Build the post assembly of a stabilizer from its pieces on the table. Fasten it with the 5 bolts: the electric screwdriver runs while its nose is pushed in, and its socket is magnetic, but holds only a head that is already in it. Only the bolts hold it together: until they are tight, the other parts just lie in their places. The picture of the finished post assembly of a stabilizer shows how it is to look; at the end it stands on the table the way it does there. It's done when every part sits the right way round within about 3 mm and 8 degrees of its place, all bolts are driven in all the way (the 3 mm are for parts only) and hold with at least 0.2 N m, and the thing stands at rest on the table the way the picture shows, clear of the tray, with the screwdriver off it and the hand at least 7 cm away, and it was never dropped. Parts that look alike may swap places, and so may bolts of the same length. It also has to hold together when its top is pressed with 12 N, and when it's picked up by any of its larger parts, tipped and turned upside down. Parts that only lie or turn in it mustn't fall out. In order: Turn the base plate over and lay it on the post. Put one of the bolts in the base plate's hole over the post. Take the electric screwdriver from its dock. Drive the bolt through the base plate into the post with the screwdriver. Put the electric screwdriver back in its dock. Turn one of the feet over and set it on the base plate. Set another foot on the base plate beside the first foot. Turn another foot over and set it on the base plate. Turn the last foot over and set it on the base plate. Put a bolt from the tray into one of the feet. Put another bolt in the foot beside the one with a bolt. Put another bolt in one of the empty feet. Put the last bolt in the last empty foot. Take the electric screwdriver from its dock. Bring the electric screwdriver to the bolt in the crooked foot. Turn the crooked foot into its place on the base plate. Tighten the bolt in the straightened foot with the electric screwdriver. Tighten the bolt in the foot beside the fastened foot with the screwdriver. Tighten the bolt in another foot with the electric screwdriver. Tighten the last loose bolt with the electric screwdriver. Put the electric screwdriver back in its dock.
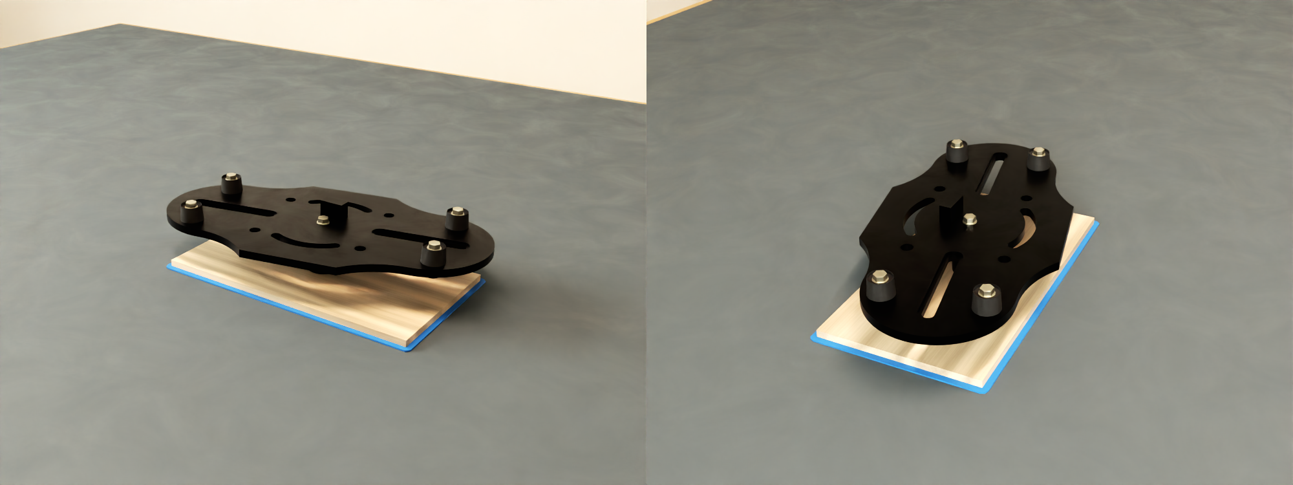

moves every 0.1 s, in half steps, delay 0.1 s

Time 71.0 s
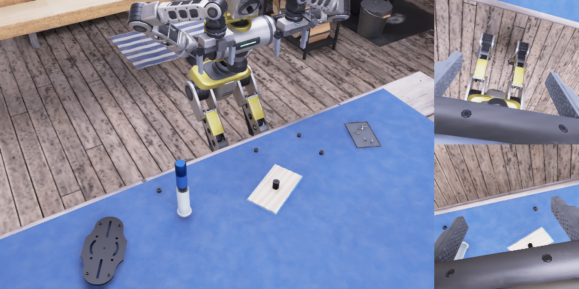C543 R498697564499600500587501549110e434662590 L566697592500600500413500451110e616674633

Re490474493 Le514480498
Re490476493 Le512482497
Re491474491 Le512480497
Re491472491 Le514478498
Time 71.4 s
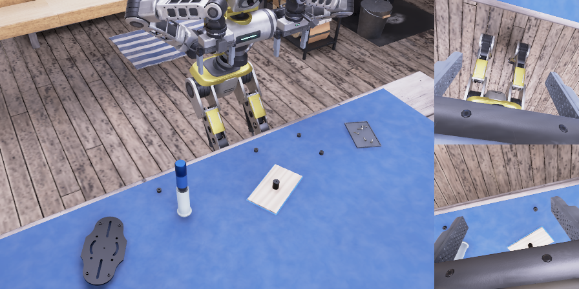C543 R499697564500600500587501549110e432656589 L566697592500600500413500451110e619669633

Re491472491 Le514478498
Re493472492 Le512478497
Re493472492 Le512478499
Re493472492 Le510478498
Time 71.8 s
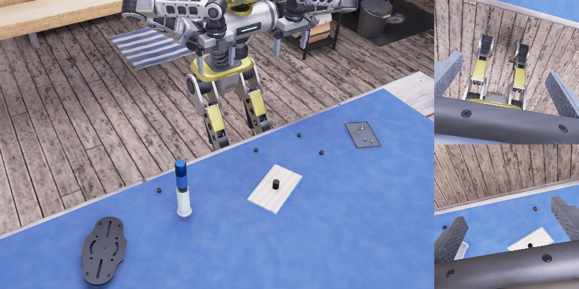C543 R499697564500600500587501549110e430650587 L566697592500600500413500451110e622665632

Re495472491 Le510478498
Re495476491
Re496478494
R500498500 L500498500
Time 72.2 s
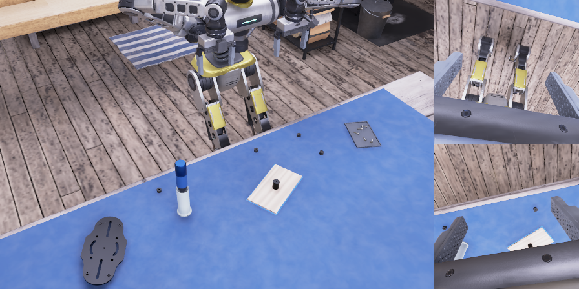C543 R499697564500600500587501549110e429644585 L566697592500600500413500451110e623660632

Re497484496 Le504488500
hold
R500498500
hold
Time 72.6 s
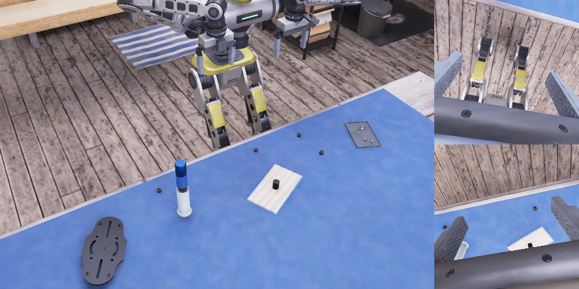C543 R498697564500600500587501549110e429642585 L566697592500600500413500451110e624659632

hold
hold
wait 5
R497500501 L498500499 B500500496
R493500501500502500500 L493500497500502500500 B500500487
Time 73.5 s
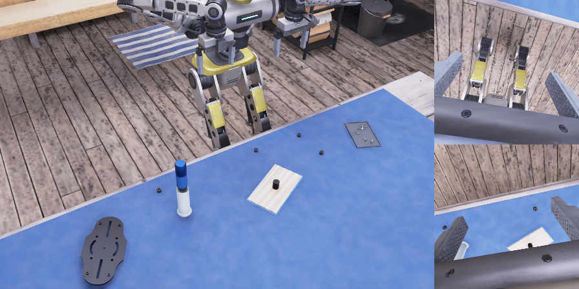C543 R498697564500600500587501549110e429643585 L566697591500600500413500451110e624659631

R481500502500506500500 L486500491500506500500 B500500476
R472500507500508500500 L479500488500508500500 B500500465
R470500509500508500500 L475500487500508500500 B500500456
R470500509500508500500 L475500488500508500500 B500500448
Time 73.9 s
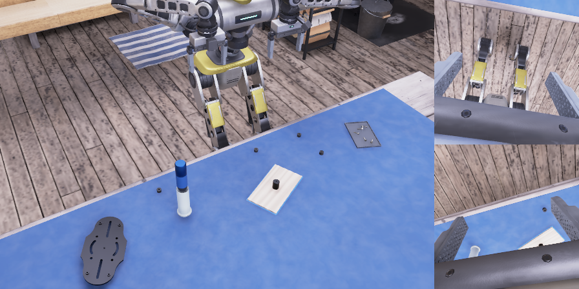C543 R486697567500600500592501538110e417647596 L557697586500600500408500462110e617659619

R472500511500508500500 L478500490500508500500 B500500440
R475500513500508500500 L480500491500508500500 B500500433
R478500511500508500500 L481498493500508500500 B500500428
R481500510500506500500 L482500496500506500500 B500500424
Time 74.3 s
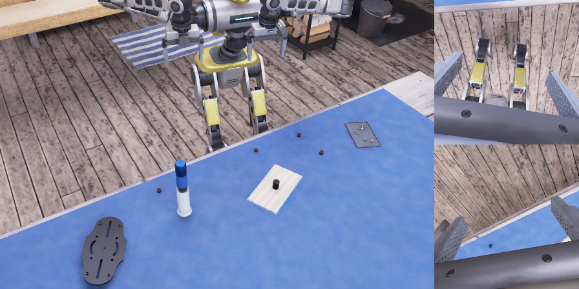C543 R464697577500600499599500515110e402653619 L537697579500600501401500486110e602659598

R484500510500504502500 L486500498500504500500 B500500420
R489500509500504502500 L488500499498504500500 B500500419
R494500506 L492500500 B500500419
L496500500500502500500 B500500420
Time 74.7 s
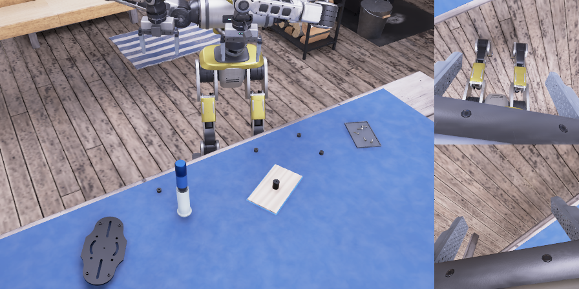C543 R443697595499600499599500487110e393656650 L514697577500600500401500513110e582658580

L500500500 B500500422
R504498497 L504500499500498500500 B500500426
R507498493500498500500 L508500498 B500500431
R507500488500496500500 L512500497500496500500 B500500437
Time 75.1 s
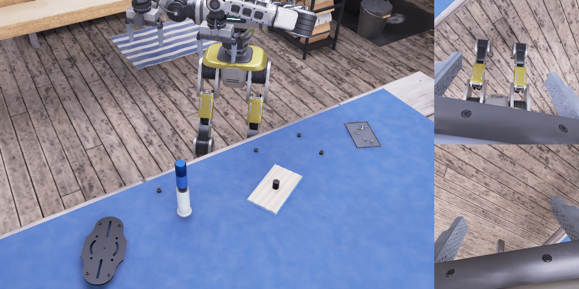C543 R430697613499600500594501465110e394655677 L495697580500600500406500534110e562658568

R508500485500494500500 L515500495500494500500 B500500445
R510500481502494499500 L519500495501494502500 B500500454
R512500476500494500500 L521500494501494502500 B500500463
R512500473500492500500 L522500490500492500500 B500500472
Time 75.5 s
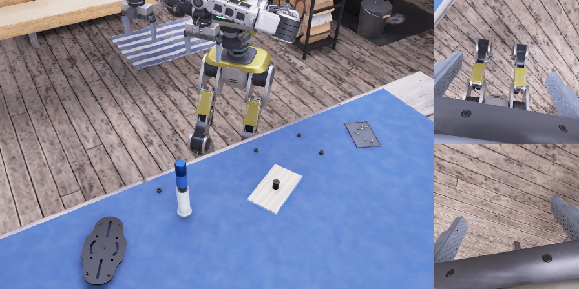C543 R425697624500600500589500455110e399650691 L486697583500600500411500545110e553659561

R511500472500492500500 L524500491500492500500 B500500482
R512500471500490500500 L526500489500490500500e529494495
R514500470500490500500 L526498489500490500500 B506500499
R512500476 L520500492500492500500 B517500501
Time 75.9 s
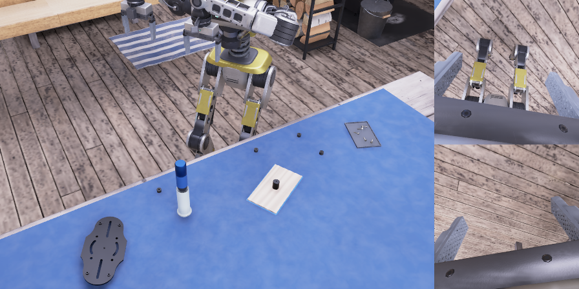C543 R426697622499600500590501457110e401643688 L487697582500600500410500543110e555658558

R505502484500496500500 L511502494 B530500500
L503502496 B542500499
R498500496 B551500499
B558500499
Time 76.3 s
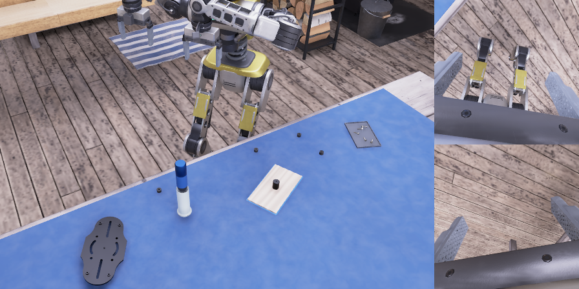C543 R421697607499600500591501460110e395642672 L484697569500600500409500541110e550659543

B563500500
R501500497 L501500497 B566500500
B565500499
R500500500 L500500500 B562500499
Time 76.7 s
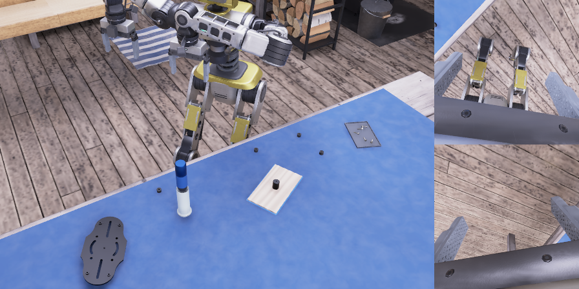C543 R410697581499600500591501459110e384641646 L473697544500600500409500541110e538659518

B557500499
R501500502 B550500500
B541500500
B530500500
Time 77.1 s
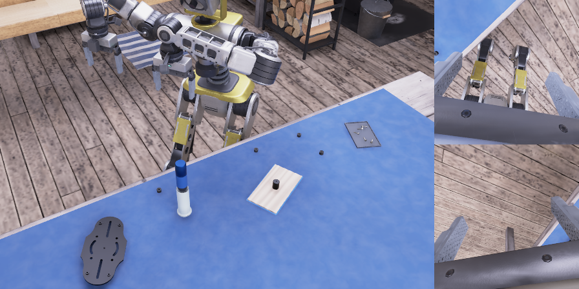C543 R400697560499600500591501459110e375641627 L463697523500600500409500541110e529659498

B518500500
hold
R503498501 L504500503500498500500 B501500506
R505498493500496500500 L511500499500496500500 B502500516
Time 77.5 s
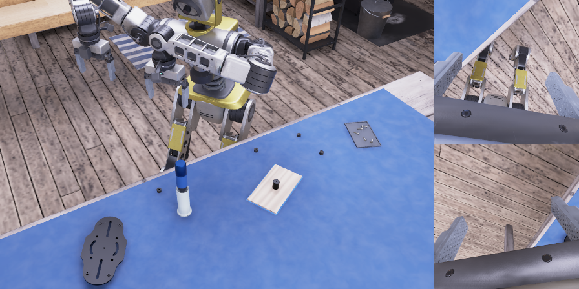C543 R398697554499600500591501459110e373641622 L461697517500600500409500541110e528659494

R510500479500494500500 L519500493500494500500 B504500528
R514502470500492500500 L523500488500492500500 B506500538
R518500472500490500500 L528500494500490500500 B508500547
R517500473500490500500 L526500495500490500500 B509500555
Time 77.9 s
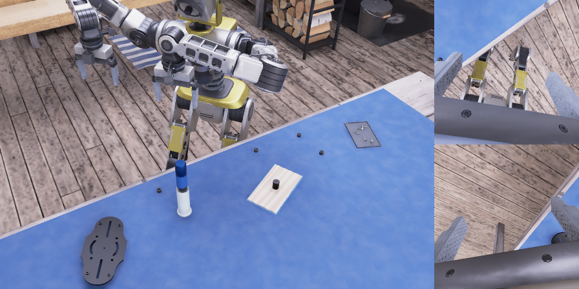C543 R406697538499600500597501475110e373638602 L474697511500600500403500525110e543659497

R516500475500492500500 L524500495500492500500 B510501563
R516500480500492500500 L522500497500494500500 B511501570
R518500482500494500500 L521500500500494500500 B512501575
R515500486500496500500 L516500500500494500500 B512501578
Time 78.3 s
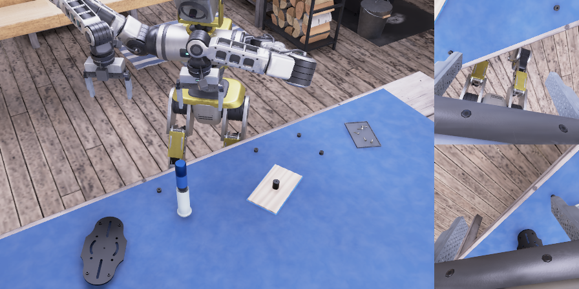C543 R420697517499600500600501498110e377635569 L492697506500600500400500503110e565660506

R511500492498496500500 L513500502500496500500 B512501580
R508500495498496500500 L510500503500496500500 B512501582
R506500496 B512501582
B512501579
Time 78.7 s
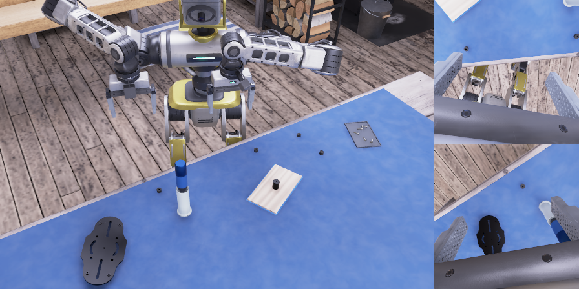C543 R442697496499600500597501524110e387634537 L515697505499600500403499476110e585660524

R498500502 L498500500 B511500576
R492500503500502498500 L494498497500502498500 B511500572
R487500504500504498500 L491498496500504498500 B510501566
R484500504500504500500 L489500493500506500500 B509501558
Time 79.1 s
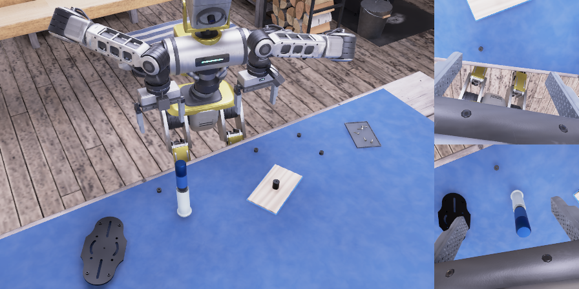C543 R463697484500600500590500544110e399635512 L532697508500600500410500456110e596660540

R481500507500506500500 L488502492500506500500 B507500550
R477500507500508500500 L482500490500506500500 B506500542
R473500504500508500500 L479500488500508500500 B505500533
R472500506500508500500 L480500485500508500500 B504500522
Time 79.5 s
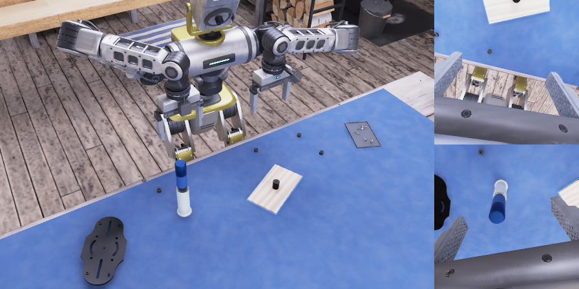C543 R474697479500600500585500553110e406637501 L540697510500600500415500447110e599660549

R469500506500508500500 L479500484500508500500 B502500511
R466500506500510500500 L476500485500510500500
R471500506500508500500 L480500486500508500500
R482498505500506500500 L486498491500506500500
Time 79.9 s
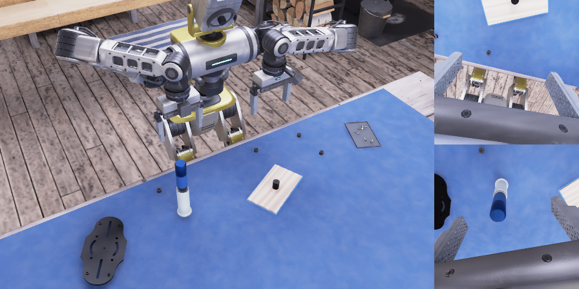C543 R471697479500600500587500550110e401641501 L538697508500600500413500450110e596659546

R490500502 L494500495
R496500500 L497500496
hold
L500500500
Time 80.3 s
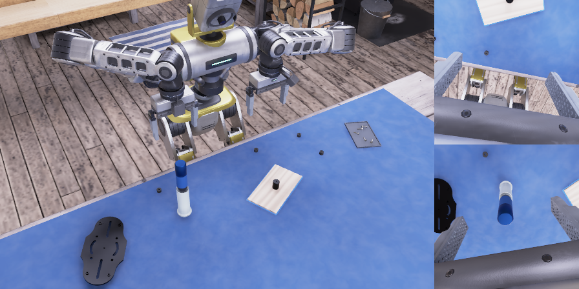C543 R469697480500600500588500548110e400642502 L537697507500600501412500452110e595659545

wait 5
E500503
E502521
E506551
E509582
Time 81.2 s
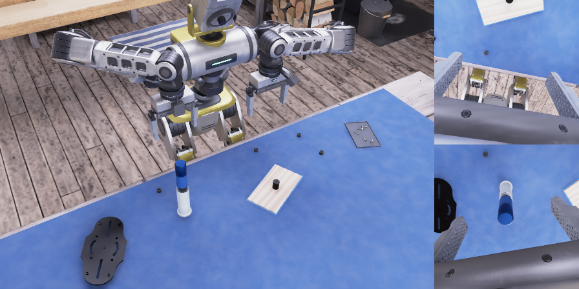C543 R469697480500600500588500548110e400642501 L537697507500600500412500452110e595659545

E511601
E511600
E509577
hold
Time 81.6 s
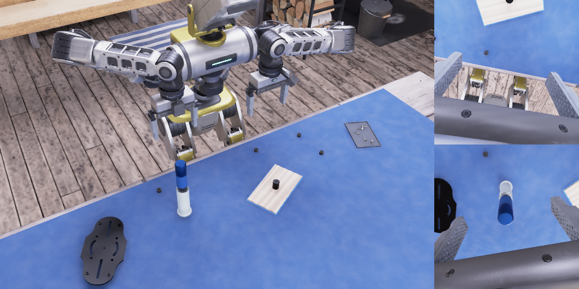C543 R469697480500600500588500548110e400642501 L537697507500600500412500452110e595659545

hold
hold
hold
hold
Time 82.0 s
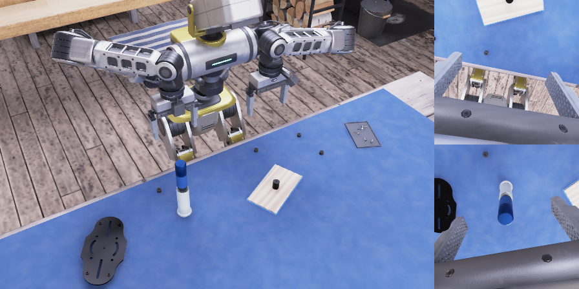C543 R469697480500600500588500548110e400642501 L537697507500600500412500452110e595659545

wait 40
R498500499500502500500
R495498493498508499500
R491496488499514497500
R486494483500520496500e488504509
R482492479498526495500
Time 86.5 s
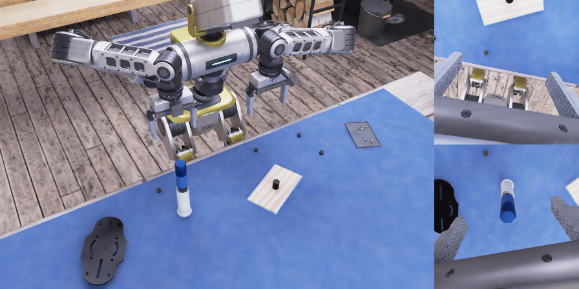C543 R467696477502600499592499540110e398643502 L537697507500600500412500452110e595659545

R479490475497532494500
R474490472499538493500e479512518
R467490468500542491500
R464492466499546490500e475518521
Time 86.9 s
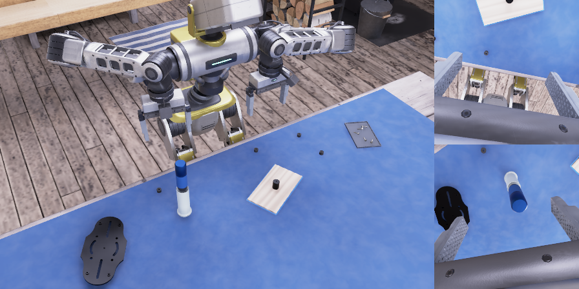C543 R462694472506600498598494517110e393646506 L537697507500600500412500452110e595659545

R458494464501552489500
R455494462502556488500e473524520
R453498461505560487500
R450502462506562485500e474532518
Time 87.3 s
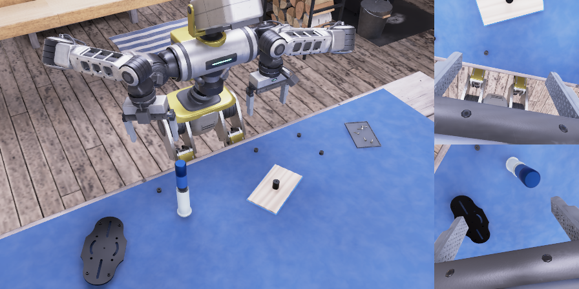C543 R453693465514599495597485479110e387651510 L537697507500600500412500452110e595659545

R449508463509564484500
R447514464511564483500
R448520465516564484500e477544508
R453526465519566483500e483548502
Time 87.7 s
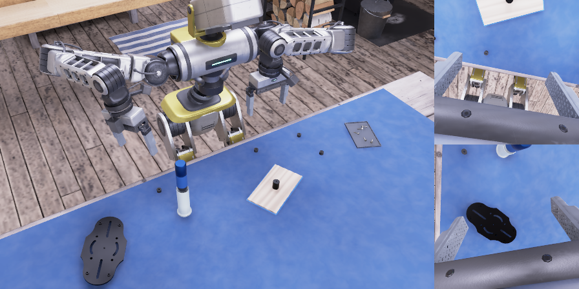C543 R442695457524597494573478436110e382660513 L537697507500600500412500452110e595659545

R457532465520566484500e486548497
R464536466522564485500e489550494
R470540468525562488500e495548488
R476546469526560489500e499550481
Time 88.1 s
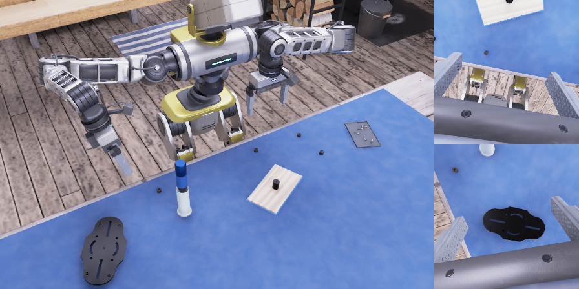C543 R434702450533594495532484407110e380671511 L537697507500600500412500452110e595660545

R482546470528558490500e503546479
R491546470529556493500
R496548470530554496500e512536470
R501544469530552500500
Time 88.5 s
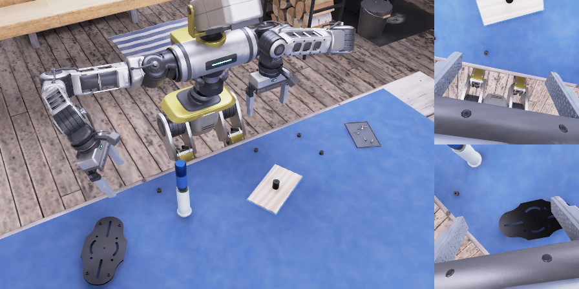C543 R430712443538592500489504401110e381679506 L537697507500600500412500452110e595660545

R505540471528550504500e518526467
R506534472526550507500e520512468
R506530472523548508500e520506468
R506526469521546511500e523502467 Le500502500
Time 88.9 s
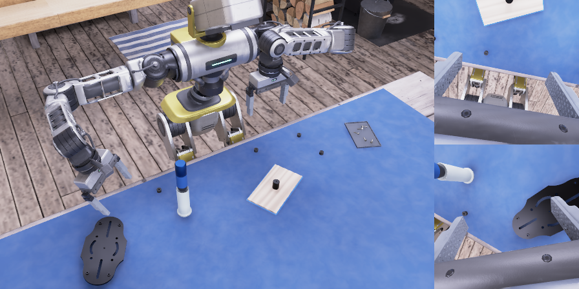C543 R431721436536593505450524417110e385684499 L537697507500600500412500452110e596658545

R503520470519544515500
R501508464519550519500e529486463
R498502462518554521500e529474463 Le499498502
R494500469512546520500
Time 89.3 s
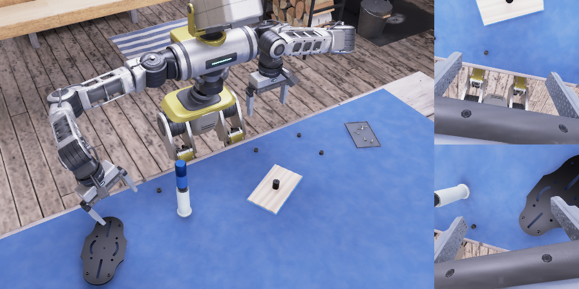C543 R432723430529595507427527437110e390682492 L537696507500600500412500452110e596658545

R484490471509546521500e521476477
R484482471506542519500
R483490477504536518500e517472486
R480486478501534519500 Le497510501
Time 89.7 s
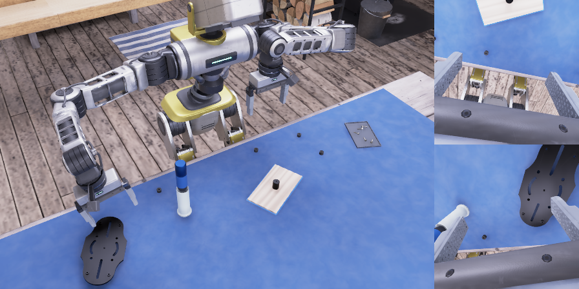C543 R429722425518598505409519464110e395678488 L537697507500600500412500452110e596658545

R480480478499532515500e514474492
R479480484500530513500
R481476485498526512500e511468497
R482484488498522512500
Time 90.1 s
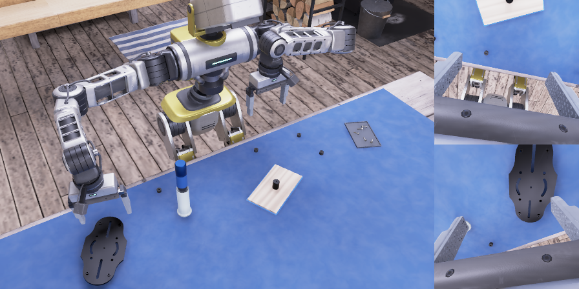C543 R425718421508600503401508486110e397673486 L537697507500600500412500452110e596659545

R483482489497520510500
R486486492498516508500e505484498
R489492494497510505500
R495494497498506504500
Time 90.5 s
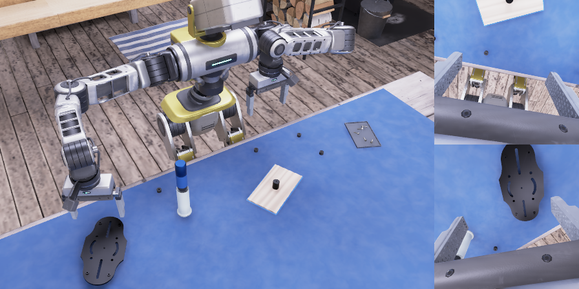C543 R422715419501600500400501499110e398670486 L537697507500600500412500452110e595659545

hold
hold
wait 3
R498500499
hold
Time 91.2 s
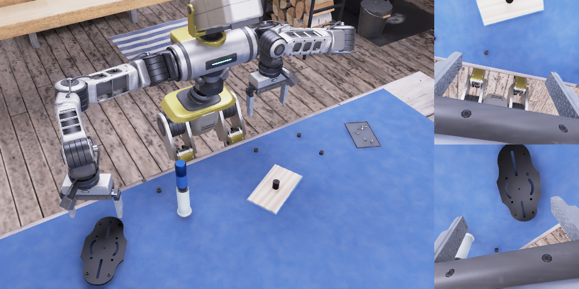C543 R421714418500600500400500501110e398670486 L537697507500600500412500452110e595659545

hold
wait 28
R500504500
R497526494501500503500
R491554488502500505500
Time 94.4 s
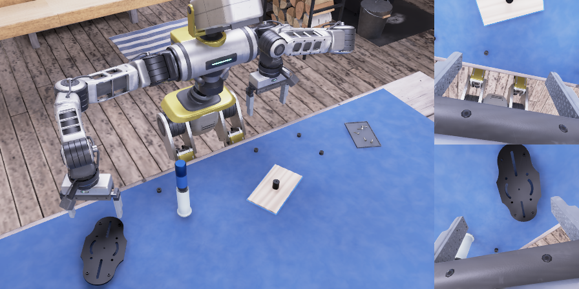C543 R421715418500600500400500501110e399670486 L537697507500600500412500452110e595659545

R485578481501500507500
R481590476500500509500
R480594473500500509500
R480594473500500509496
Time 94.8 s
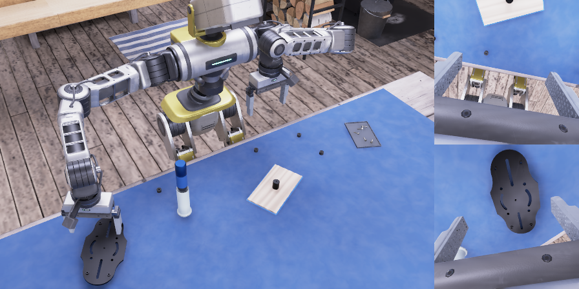C543 R417735413493600501400493501110e402674482 L537697507500600500412500452110e595659545

R480594473499500511500
R479594475500500509500
R484586480499500506500
R488574484499500506500
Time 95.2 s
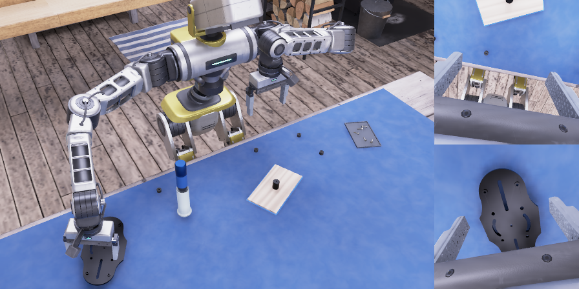C543 R413752409488599501401488501106e410681476 L537697507500600500412500452110e595659545

R493552492
R499534497
R500516500
hold
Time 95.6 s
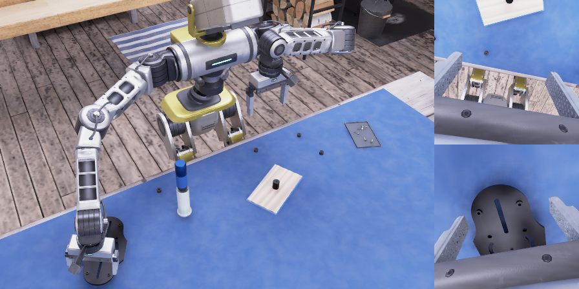C543 R412763407485599501401485501106e413686474 L537697507500600500412500452110e595659545

hold
hold
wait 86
R502504501500500500494
R507518504500498500500
